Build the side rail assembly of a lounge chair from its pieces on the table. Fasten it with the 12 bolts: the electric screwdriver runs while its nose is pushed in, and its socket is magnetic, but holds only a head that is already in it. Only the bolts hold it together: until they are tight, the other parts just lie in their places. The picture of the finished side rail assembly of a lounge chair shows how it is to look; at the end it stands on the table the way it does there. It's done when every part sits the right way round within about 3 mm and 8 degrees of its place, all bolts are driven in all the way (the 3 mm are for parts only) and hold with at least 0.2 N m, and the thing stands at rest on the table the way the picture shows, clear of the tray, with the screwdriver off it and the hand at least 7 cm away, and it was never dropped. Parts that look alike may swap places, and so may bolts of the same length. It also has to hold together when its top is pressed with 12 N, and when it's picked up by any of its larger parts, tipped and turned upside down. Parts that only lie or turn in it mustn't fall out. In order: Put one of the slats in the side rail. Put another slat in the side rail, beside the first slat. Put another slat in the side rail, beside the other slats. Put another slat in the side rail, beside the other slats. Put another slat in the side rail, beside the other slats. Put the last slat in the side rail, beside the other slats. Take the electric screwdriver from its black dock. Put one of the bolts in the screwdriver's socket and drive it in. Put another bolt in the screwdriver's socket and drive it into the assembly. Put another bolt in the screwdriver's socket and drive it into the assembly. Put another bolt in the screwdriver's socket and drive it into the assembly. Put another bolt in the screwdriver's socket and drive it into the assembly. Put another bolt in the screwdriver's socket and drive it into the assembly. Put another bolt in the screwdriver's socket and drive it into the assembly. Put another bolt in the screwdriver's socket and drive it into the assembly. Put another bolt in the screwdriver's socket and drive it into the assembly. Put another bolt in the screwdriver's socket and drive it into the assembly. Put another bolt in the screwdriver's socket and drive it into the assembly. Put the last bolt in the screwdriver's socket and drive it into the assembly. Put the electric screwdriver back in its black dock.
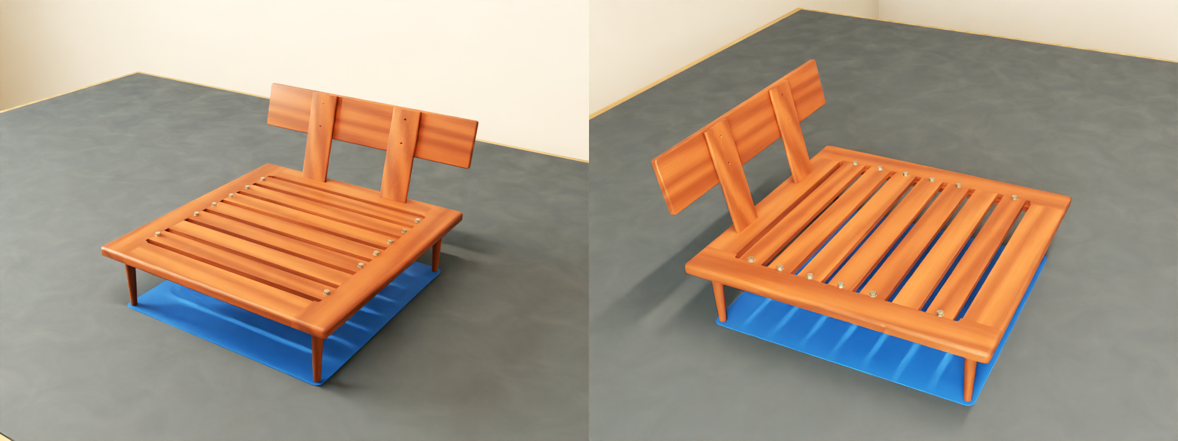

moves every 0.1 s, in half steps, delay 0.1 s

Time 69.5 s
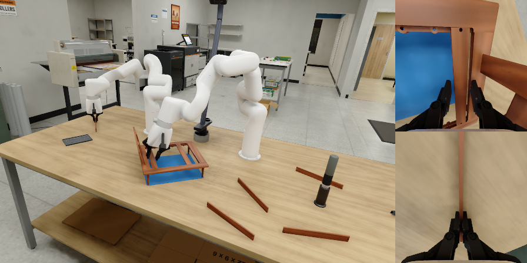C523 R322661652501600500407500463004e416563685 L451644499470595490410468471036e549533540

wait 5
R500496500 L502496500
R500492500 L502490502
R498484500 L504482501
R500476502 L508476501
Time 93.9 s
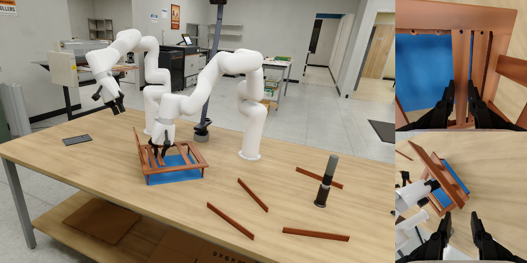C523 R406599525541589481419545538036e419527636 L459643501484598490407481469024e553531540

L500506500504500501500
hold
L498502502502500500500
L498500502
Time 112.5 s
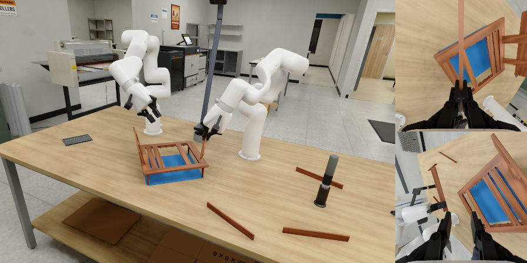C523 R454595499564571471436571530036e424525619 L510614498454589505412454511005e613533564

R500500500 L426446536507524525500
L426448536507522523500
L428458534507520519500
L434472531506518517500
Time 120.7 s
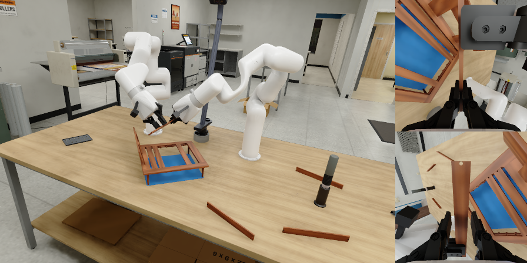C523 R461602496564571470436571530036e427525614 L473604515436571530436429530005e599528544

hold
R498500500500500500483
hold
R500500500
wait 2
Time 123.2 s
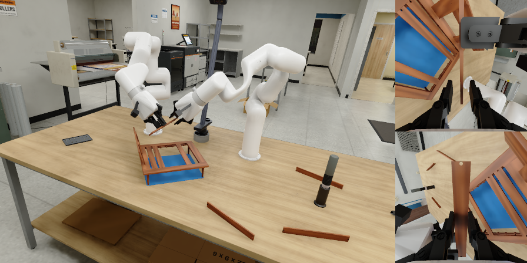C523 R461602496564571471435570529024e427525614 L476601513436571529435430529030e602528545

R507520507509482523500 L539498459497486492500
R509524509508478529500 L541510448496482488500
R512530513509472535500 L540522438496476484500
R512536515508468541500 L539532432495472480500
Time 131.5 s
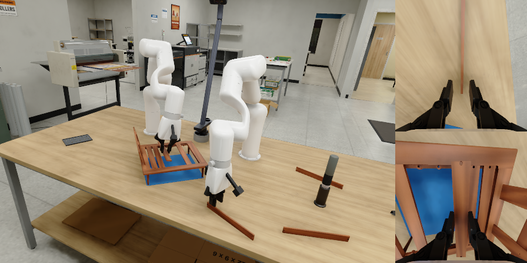C523 R466637503484598489407482469024e444530599 L523652433500600500427500431030e548540522

R502522502 L498524500
R502522502498500498500 L496528501
R502518502 L498530500
R502512500 L500526498
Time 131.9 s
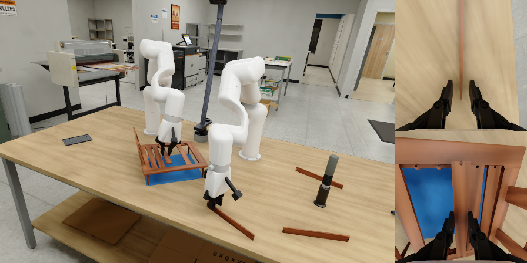C523 R466641503484598489406482470024e446530598 L522657433500600500427500431030e546542520

R500506500 L500518498
R498504502 L500514500
R498502502
R499502504502500502500 L500504498
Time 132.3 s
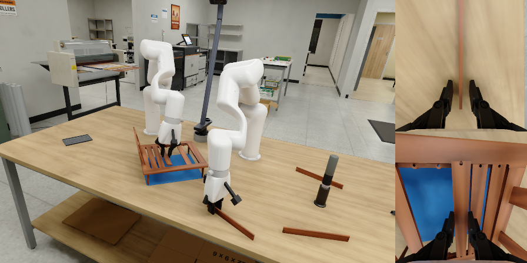C523 R466643503485598489406482470024e446531597 L522661433500600500427500431030e544543519

R499504504504500501500
R500502500504500501500
R500502500504500501500
R500502500504500501500
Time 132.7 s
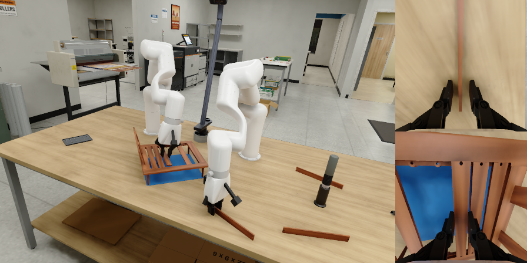C523 R466643504484598491407482469024e447531596 L522662433500600500427500431030e544544518

R500504498
R500504498502500502500
hold
hold
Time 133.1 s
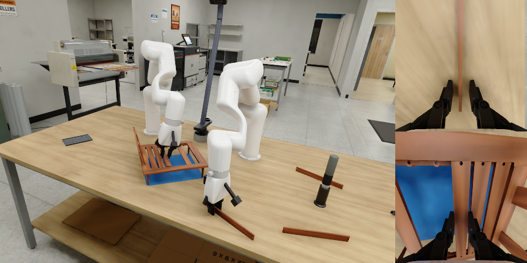C523 R466644503483598493407482469024e448532595 L522662433500600500427500431030e544544518

hold
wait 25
R500500500500500500514 L500500500500502500470
R500500500500500500512
hold
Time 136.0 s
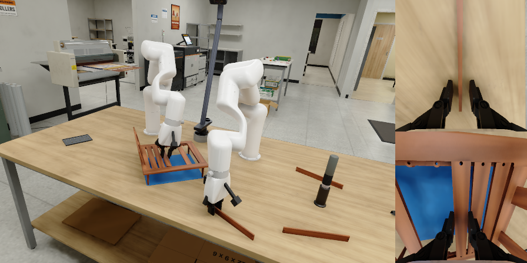C523 R466644503483598493407481469024e448532595 L522662433500600500427500432030e544544518

hold
hold
hold
hold
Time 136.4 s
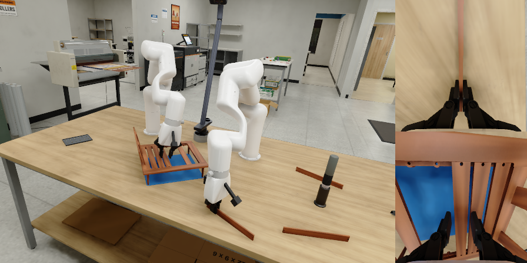C523 R466644503483598493407481469036e448532595 L522662433500600500427500432005e544544518

hold
hold
hold
hold
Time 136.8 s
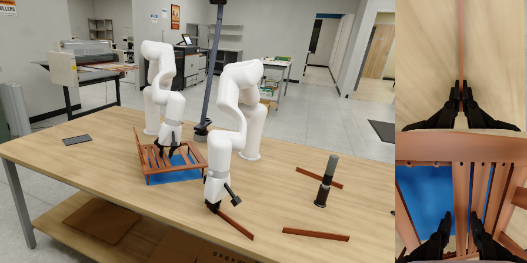C523 R466644503483598493407481469036e448532595 L522662433500600500427500432005e544544518

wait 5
R500498500 L500498500
R502494500 L500494500
R504488499 L500488500
R504480501 L500480500
R502472502502502498500 L500472500
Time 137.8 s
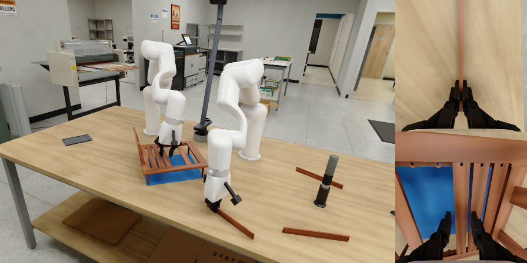C523 R466642503483598493407481469036e447532596 L522660433500600500427500432005e545543519

R502464502501504496500 L499462504500502502500
R500458502503506494500 L496456513498504502500
R496456503505508489500 L489448522497508504500
R490454501504512485500 L484448532495514507500
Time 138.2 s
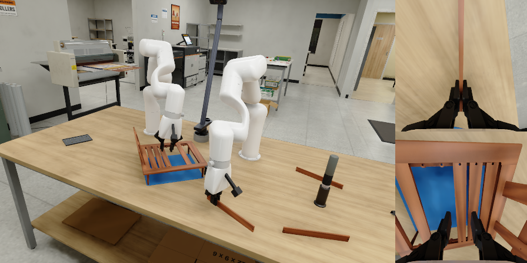C523 R467634504486599495405486472036e445530598 L521652434498600498425498434005e548539522

R486454500506516481500 L479446541493518509500
R484454500505518477500 L475448552491522511500
R478452499504520473500 L466448563490528515500
R478452499504522471500 L465450571490530517500
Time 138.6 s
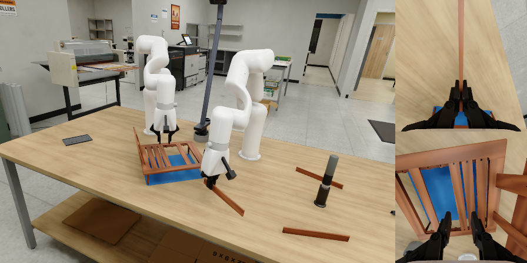C523 R464624504501600499401501483036e440528602 L516640444490599493417488446005e558531532

R478454499504522471500 L465450571492532517500
R478454499504522471500 L461446572492532519500
R478456499502520471500 L461446570495532521500
R482458498500520472500 L463450572495532521500
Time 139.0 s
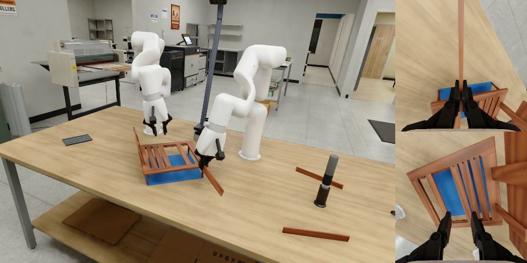C523 R459614504522598500402522500036e434526606 L508629460474596491409473468005e574525543

R481458496498522472500 L461452572497532521500
R481458496498522472500 L459454572497532521500
R479456497496520472500 L461452570499532520500e563506516
R477452497494522473500 L461448572501532522500
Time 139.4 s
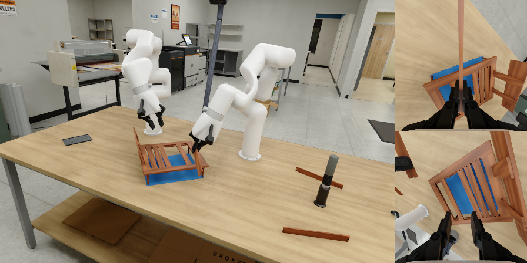C523 R455605503542591494410542514036e429525611 L500618476458591496410458492005e588525551

R477454497494522473500 L463448570503530522500
R482460498494520473500 L463446572503532522500
R483464496493518475500 L465450571503532520500
R489470495493516479500 L465454571505530520500
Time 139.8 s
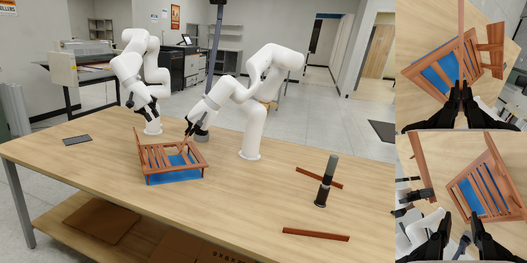C523 R450595502557580481424560525036e425525617 L491607491445583508418444512005e600527552

R499482494494514483500 L463460570507528519500
R505492491494512487500 L462466564506526517500
R511506490497508490500 L459482556504522514500
R515512492497504494500 L462496545504516512500
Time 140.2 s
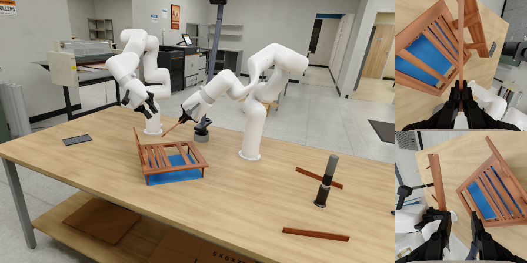C523 R450591501564572472434569529036e423525621 L483598506437574523430433526005e606529550

R517518492 L467512537505510507500
R515516492 L469518526503506506500
R511514494 L472522520
R505508495 L479520511
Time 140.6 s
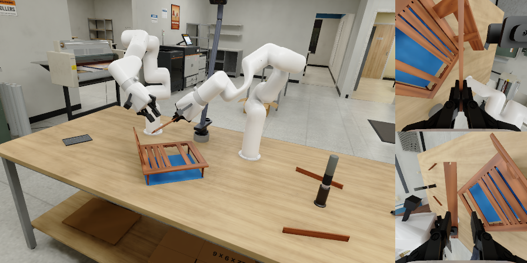C523 R454595499565571471436571530036e424525619 L476601513436571530436429530005e602528546

L485516508
R502500500 L488510504
L494504501
hold
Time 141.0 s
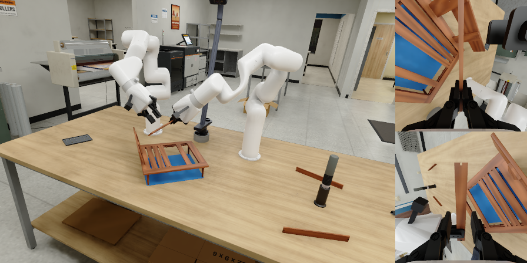C523 R454595498565571471436571530036e424525619 L472604515435570529436429529005e598527545

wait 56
R502504500
R508510497
R513516494
R519522491
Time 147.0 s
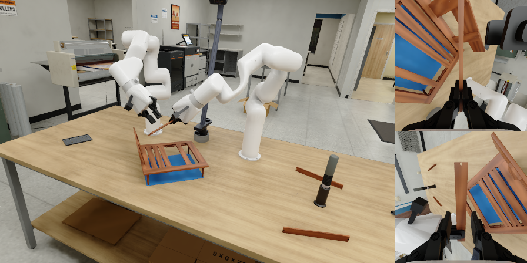C523 R455596498565571471436571530036e425525618 L472604515435571529436429529005e597527545

R519524491498502500500
R519522493
R513516494
R510510497
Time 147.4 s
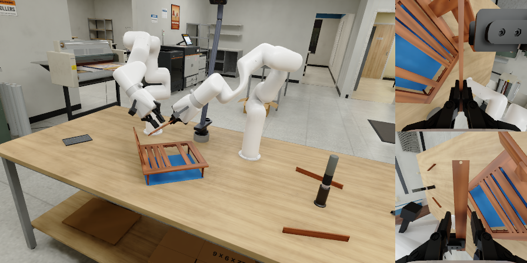C523 R459601497564571470436571530036e426525615 L472604515435571529436429529005e597527545

R508504497
hold
R502502498
hold
